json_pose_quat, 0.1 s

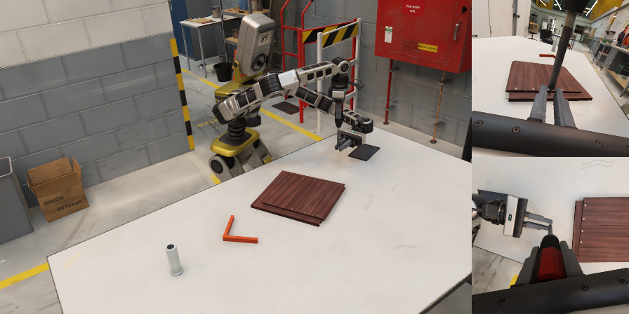R 492 -3 288, 0 0 -100, 27 -96 0, 32. L 493 6 122, -23 -96 -13, -97 23 0, 12. Base. Camera 1095 -1466 982, -55 68 -49, 81 58 -11
{"right": {"position": [0.492, -0.003, 0.288], "rotation": [0.000, 0.990, 0.138, -0.001], "gripper": 0.032}, "left": {"position": [0.493, 0.006, 0.122], "rotation": [0.516, 0.467, -0.591, 0.408], "gripper": 0.012}, "base": [0.000, 0.000, 0.000]}

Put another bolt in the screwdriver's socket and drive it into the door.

{"right": {"position": [0.492, -0.003, 0.290], "rotation": [0.000, 0.990, 0.138, 0.000], "gripper": 0.000}, "left": {"position": [0.493, 0.007, 0.121]}}
